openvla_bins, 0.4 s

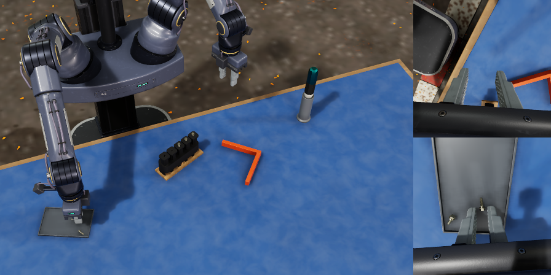R -376 232 1682, -2 63 77, -8 -77 63, 15. L 69 -192 1841, -1 63 77, 70 55 -44, 38. Base. Camera 1469, 1 -64 -77

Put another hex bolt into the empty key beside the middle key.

127 130 130 128 128 128 34 128 128 128 128 128 128 88 128 128 128
